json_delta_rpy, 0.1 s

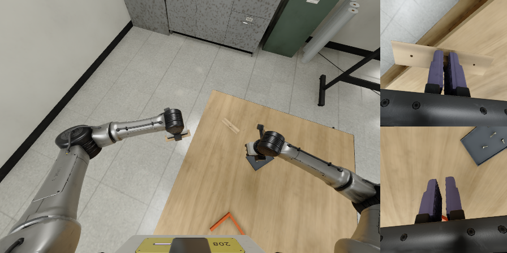R 342 -300 948, 1 0 -100, 0 -100 0, 10. L 427 63 962, 0 0 -100, 26 -97 0, 7. Base. Head 0 69. Camera 217 0 1612, 37 0 -93, 0 -100 0

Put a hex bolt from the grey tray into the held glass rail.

{"left": {"grip": 0.00}, "base": {"forward": 1.7, "left": -0.5, "turn_left": -2.5}}
